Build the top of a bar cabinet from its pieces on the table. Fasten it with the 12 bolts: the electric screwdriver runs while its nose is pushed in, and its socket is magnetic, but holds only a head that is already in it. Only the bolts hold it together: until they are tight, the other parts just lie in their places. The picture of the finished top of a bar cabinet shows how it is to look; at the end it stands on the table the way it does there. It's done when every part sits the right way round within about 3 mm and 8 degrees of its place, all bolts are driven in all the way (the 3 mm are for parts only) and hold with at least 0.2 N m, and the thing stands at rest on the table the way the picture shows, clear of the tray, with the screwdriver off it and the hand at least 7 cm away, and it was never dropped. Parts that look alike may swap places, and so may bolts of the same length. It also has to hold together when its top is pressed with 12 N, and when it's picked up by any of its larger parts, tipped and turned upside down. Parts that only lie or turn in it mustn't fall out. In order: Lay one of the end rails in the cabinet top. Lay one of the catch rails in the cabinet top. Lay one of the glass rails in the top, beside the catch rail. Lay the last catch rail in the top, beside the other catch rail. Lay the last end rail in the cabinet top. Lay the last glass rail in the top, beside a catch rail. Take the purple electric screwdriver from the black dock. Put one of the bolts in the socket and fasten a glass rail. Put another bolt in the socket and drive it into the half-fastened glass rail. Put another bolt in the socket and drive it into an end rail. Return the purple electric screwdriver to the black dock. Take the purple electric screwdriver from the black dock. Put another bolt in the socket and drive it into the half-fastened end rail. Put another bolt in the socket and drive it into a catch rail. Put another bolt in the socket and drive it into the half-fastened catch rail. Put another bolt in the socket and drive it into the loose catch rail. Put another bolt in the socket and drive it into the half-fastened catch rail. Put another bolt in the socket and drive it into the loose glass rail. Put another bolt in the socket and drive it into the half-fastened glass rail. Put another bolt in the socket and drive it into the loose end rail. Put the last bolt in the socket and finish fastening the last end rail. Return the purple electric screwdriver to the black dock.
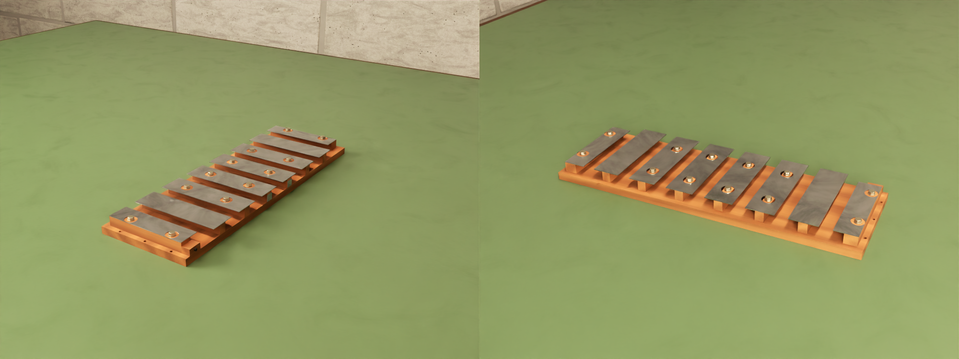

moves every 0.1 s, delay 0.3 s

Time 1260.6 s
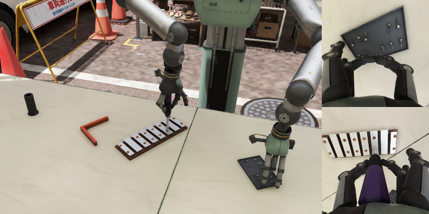C533 R507667499494599509575499566021t500479644i523577645m500518645r477578645e467570545 L596695445493600499518503598000t500509628i523423645m500495630r477421645e642596501

hold
hold
Rt500523490
hold
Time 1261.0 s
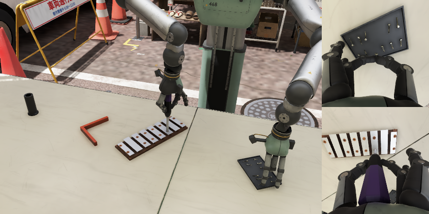C533 R507667499494599509575499566021t500479644i523577645m500518645r477578645e467570545 L596695445493600499518503598000t500509628i523423645m500495630r477422645e642596501

hold
hold
hold
hold
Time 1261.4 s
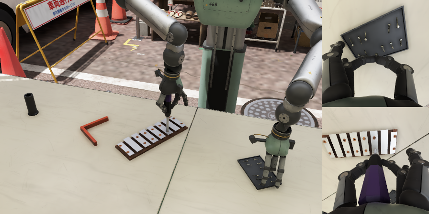C533 R507667499494599509575499566021t500479644i523577645m500518645r477578645e467570545 L596695445493600499518503598000t500509628i523423645m500495630r477422645e642596501

hold
hold
Lm500506497
hold
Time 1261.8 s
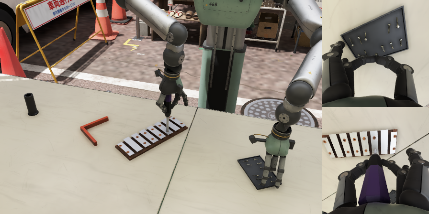C533 R507667499494599509575499566021t500479644i523577645m500518645r477578645e467570545 L596695445493600499518503598000t500509628i523423645m500495630r477422645e642596501

Lm500505497
hold
hold
Lt500496498
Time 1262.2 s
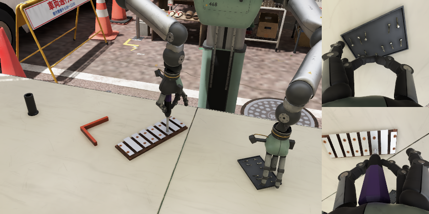C533 R507667499494599509575499566021t500479644i523577645m500518645r477578645e467570545 L596695445493600499518503598000t500509628i523423645m500495630r477422645e642596501

hold
hold
hold
hold
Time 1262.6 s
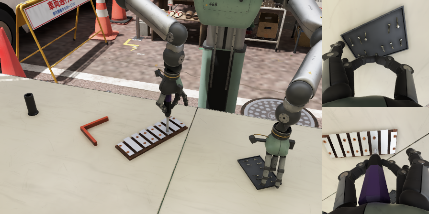C533 R507667499494599509575499566021t500479644i523577645m500518645r477578645e467570545 L596695445493600499518503598000t500509628i523423645m500495630r477422645e642596501

hold
hold
hold
hold
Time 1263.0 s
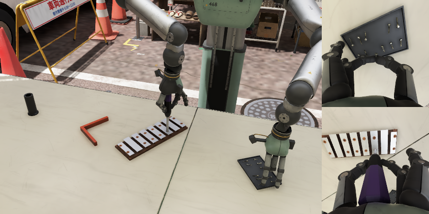C533 R507667499494599509575499566021t500479644i523577645m500518645r477578645e467570545 L596695445493600499518503598000t500508629i523423645m500495630r477422645e642596501

hold
hold
hold
hold
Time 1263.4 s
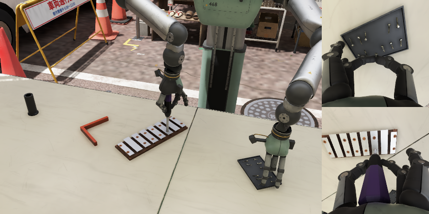C533 R507667499494599509575499566021t500479644i523577645m500518645r477578645e467570545 L596695445493600499518503598000t500508629i523423645m500495630r477422645e642596501

hold
hold
hold
hold
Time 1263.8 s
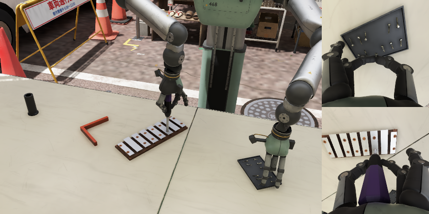C533 R507667499494599509575499566021t500479644i523577645m500518645r477578645e467570545 L596695445493600499518503598000t500508629i523423645m500495630r477422645e642596501

hold
Lm500505498
hold
hold
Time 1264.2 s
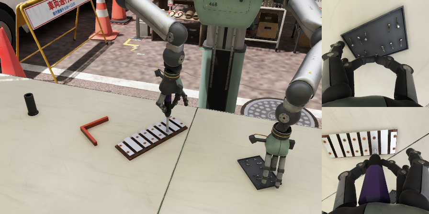C533 R507667499494599509575499566021t500479644i523577645m500518645r477578645e467570545 L596695445493600499518503598000t500508629i523423645m500495630r477422645e642596501

hold
hold
hold
hold
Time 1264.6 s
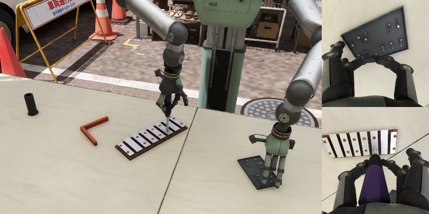C533 R507667499494599509575499566021t500479644i523577645m500518645r477578645e467570545 L596695445493600499518503598000t500509629i523423645m500495631r477422645e642596501

hold
hold
hold
hold
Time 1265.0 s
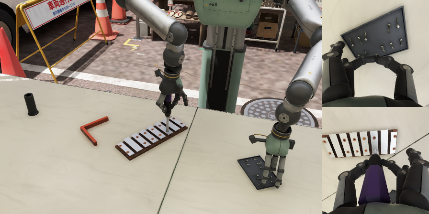C533 R507667499494599509575499566021t500479644i523577645m500518645r477578645e467570545 L596695445493600499518503598000t500509629i523423645m500495631r477422645e642596501

hold
hold
Lt500496497
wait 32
R499504504499500499500 L499498501
R497500510494500498500e485496512 L498495502500499501500
R496497516488500498500e472490523 L495492503500499503500e506499499
R495499522484500497500 L490488507500499509500m500504498
R495503525482500496500 L485487513501498516500
R496503523482500496500e466507540 L477487517501497525500t500497497i500499500m500503498
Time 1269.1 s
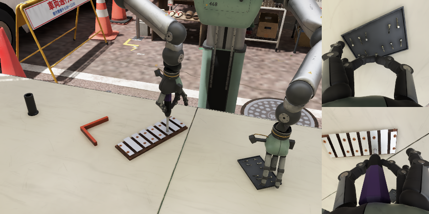C533 R506666501496600503575501566021t500479644i523577645m500518645r477578645e460567550 L596693445492600499517503599000t500509629i523423645m500495631r477422645e643595502

R497505522484500496500 L469492522502497531500i500496498r500497498e542520519
R498503515489500497500e482507526 L464495523502496534500i500495498r500495497
R499499508494500499500 L462498525503496536500i500495497r500495497e529535526
R500494501 L462496524503497538500r500496498
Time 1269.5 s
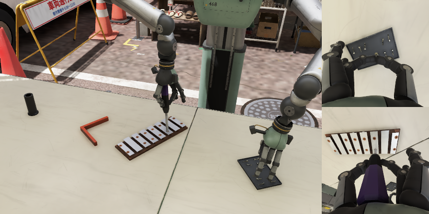C533 R504667510502597477576514564021t500479644i523577645m500518645r477578645e445571567 L586688451464593499512506599000t500509629i523422645m500495631r477422645e660600508

R502492499500500499500 L463496524503497537500i500498499
R505489496503501499500 L462498527505497537500i500498499r500498499
R509481490504503500500 L461495525504498537500m500503499
R518476482507504501500 L464497522504498533500
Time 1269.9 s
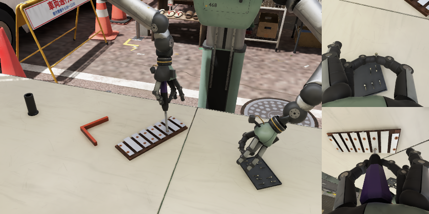C533 R504667512503595469576518562021t500479644i523577645m500518645r477578645e443570570 L568687461422563499504507600000t500509628i523417642m500495630r477417642e669615520

R525473476509505501500 L470499519504499528500
R530473472511506501500e542478456 L478500514502499521500t500496497i500502501m500504498r500502501
R532474470512507501500e553467456 L486500509501499513500i500504502r500504502e480515505
R532475469512508502500e562460460 L494499504501500506500i500505503r500505503
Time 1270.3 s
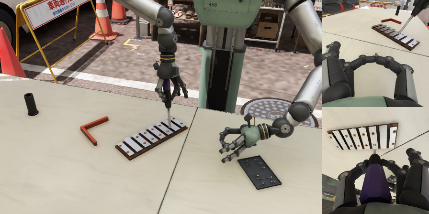C533 R509659506502597477579513560021t500479644i523577645m500518645r477578645e452563559 L551684470401517499499501600000t500508628i523415642m500495630r477415642e660631529

R533475467512508503500e568466465 Li500504502r500504502
R534477467511507502500e572475470 Li500503502r500503502
R535481469509505502500 Li500502501
R536486470507504502500e571498480 Lr500502501
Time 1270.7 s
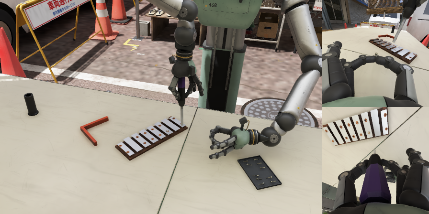C533 R523648493498600495585504552021t500479644i523577645m500518645r477578645e478548542 L546684473400500498498499600000t500508628i523419644m500495630r477419644e655635530

R534494474505503501500e569504485 Li500501500
R528501480 Li500501500
R521507486
R511507492499501500500
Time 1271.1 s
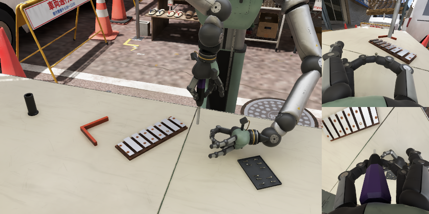C533 R539642480495599509589500546021t500479644i523577645m500518645r477578645e509546534 L546684473400500498498499600000t500508628i523422645m500495630r477422645e655635530

R504505496
L499499502
R499499501
hold
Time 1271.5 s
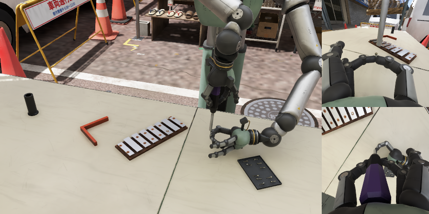C533 R548645474495599510589500545021t500479644i523577645m500518645r477578645e519551532 L546684473400500498498499600000t500508628i523423645m500495630r477423645e655635530

hold
hold
hold
hold
hold
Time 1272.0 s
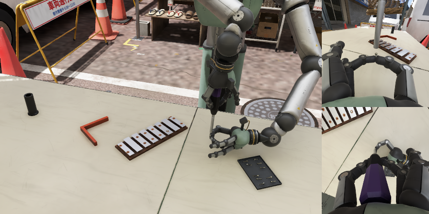C533 R548645473495599510589500545021t500479644i523577645m500518645r477578645e520551532 L546684473400500498498499600000t500508628i523422645m500495630r477423645e655635530

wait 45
R500500502
R500501502501500500500
R500502501
R500502501501500500500
R499501502
R499500502501500500500
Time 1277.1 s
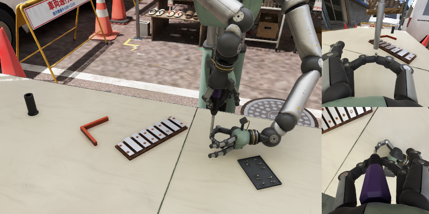C533 R548646473495599511589500545021t500479644i523577645m500518645r477578645e521552532 L546684473400500498498499600000t500508628i523422645m500495630r477423645e655635530

R498499502
hold
hold
hold
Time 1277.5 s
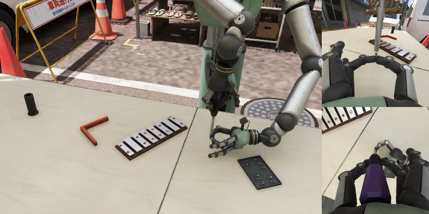C533 R548647473495599512589499545021t500479644i523577645m500518645r477578645e523553531 L546684473400500498498499600000t500508628i523422645m500495630r477423645e655635530

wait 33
Lm500504499
hold
hold
hold
hold
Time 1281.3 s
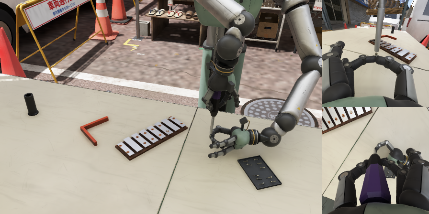C533 R548647473495599512589499545021t500479644i523577645m500518645r477578645e523553531 L546684473400500498498499600000t500508628i523422645m500495630r477423645e655635530

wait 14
R499499503
R499500503500499500500
R499501502500498499500
R499503502
R499502503
R499500503
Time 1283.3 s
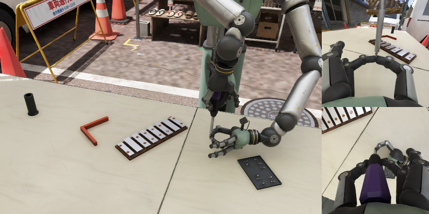C533 R548648473495599512589499546021t500479644i523577645m500518645r477578645e522553531 L546684473400500498498499600000t500509628i523422645m500495631r477423645e655635530

hold
hold
hold
hold
hold
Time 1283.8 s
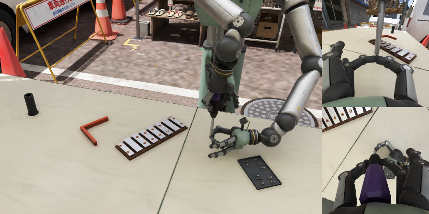C533 R548649473495599512589499547021t500479644i523577645m500518645r477578645e522554531 L546684473400500498498499600000t500508628i523422645m500495631r477423645e655635530

hold
hold
hold
hold
hold
hold
hold
hold
hold
hold
Lm500504498
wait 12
R499498502
R499497502
hold
hold
hold
hold
hold
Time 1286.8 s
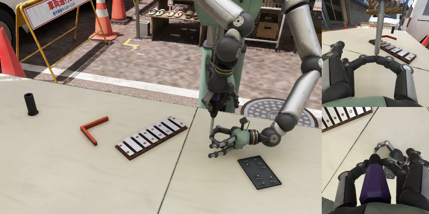C533 R548648473495599512589498547021t500479644i523577645m500518645r477578645e522554531 L546684473400500498498499600000t500508628i523422645m500495631r477423645e655635530

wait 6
R499498502
R499497502
R499496503
R499496503
R498497502499500501500
R499498502
Rm500465480
hold
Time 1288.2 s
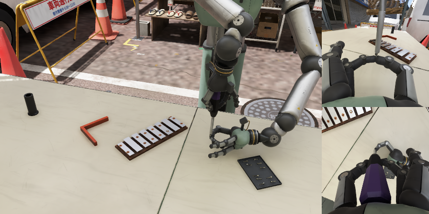C533 R548648473495599512589499547021t500479644i523577645m500518645r477578645e522553531 L546684473400500498498499600000t500508628i523422645m500495631r477423645e655635530

hold
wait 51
R498500502
R498501503
R499502503
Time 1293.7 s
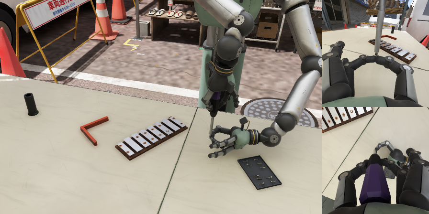C533 R548648473494599512588500547021t500479644i523577645m500518645r477578645e522553531 L546684473400500498498499600000t500508628i523422645m500495631r477423645e655635530

R500502503
hold
Lt500497498i500499499r500499499
Li500497499m500503498r500497498
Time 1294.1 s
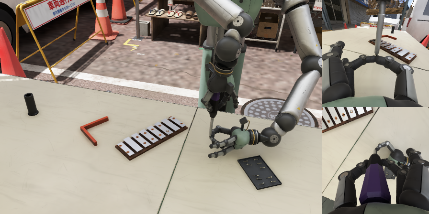C533 R547649473494599511589500546021t500479644i523577645m500518645r477578645e521554531 L546684473400500498498499600000t500508628i523422645m500495631r477423645e655635530

Li500495498r500495498
Li500495498r500495498
Lr500496498
R499499502 Li500499499m500504498r500499499
Li500502501r500502501
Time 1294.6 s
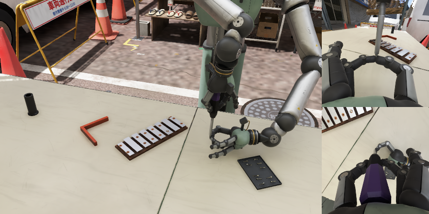C533 R547649473494599511589500547021t500479644i523577645m500518645r477578645e521554531 L546684473400500498498499600000t500508628i523418643m500495631r477418643e655635530

Li500503501r500504502
Li500504502r500504502
hold
Lr500502501
Li500501501
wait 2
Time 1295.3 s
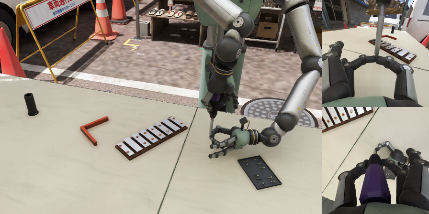C533 R547649473494599511588500547021t500479644i523577645m500518645r477578645e521554531 L546684473400500498498499600000t500508628i523421645m500495631r477422645e655635530

Li500501500r500501500
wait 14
R499497502
R499496502
hold
hold
hold
hold
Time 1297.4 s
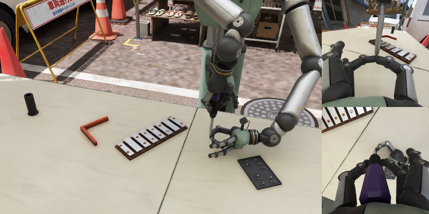C533 R547649473494599511588500547021t500479644i523577645m500518645r477578645e521553531 L546684473400500498498499600000t500508628i523422645m500495631r477423645e655635530

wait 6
Lm500505497
R500497502
R500496502
R500495502500501500500
R500496502500502500500
R500498502500503500500
R499499502500503500500
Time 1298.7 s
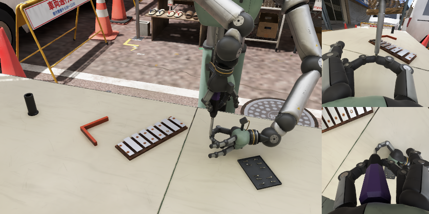C533 R548648473494599512589500546021t500479644i523577645m500518645r477578645e522553531 L546684473400500498498499600000t500508628i523422645m500495631r477423645e655635530

R499499502
hold
hold
hold
